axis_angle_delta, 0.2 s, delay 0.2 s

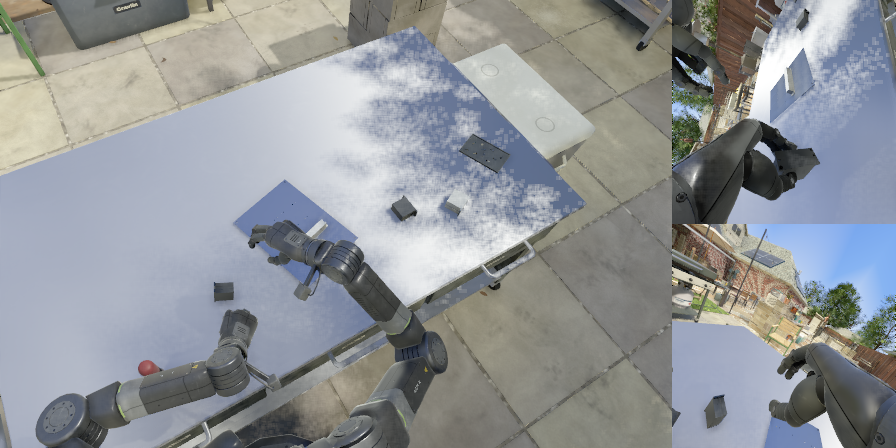R 507 -264 264, 40 35 -85, 80 31 51, 39, tips 15 20 124, 24 74 125, 6 74 126, -10 41 66, -22 39 59. L 406 -131 133, 34 22 -91, -63 77 -5, 24, tips 15 -26 124, 24 -65 126, 7 -65 125, -10 -43 56, -22 -42 50. Base. Camera 23 -128 1244, 41 -28 -87, -50 -87 4

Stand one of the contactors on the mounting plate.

right position: -1.4 4.8 1.7; rotation: 0.70 -0.16 0.70 25.6; gripper: 5.1; thumb: 0.0 -0.6 0.0; index: 0.0 0.6 0.0; middle: 0.0 0.6 0.0; ring: 0.0 0.0 0.0; little: 0.0 0.0 0.0
left position: 1.6 2.6 6.3; rotation: -0.30 -0.01 -0.95 25.7; gripper: 0.9; thumb: 0.2 -1.5 -0.4; index: -0.1 0.8 -0.2; middle: -0.1 0.7 -0.2; ring: 0.0 0.0 0.0; little: 0.0 0.0 0.0
base: 0.0 0.0 0.0
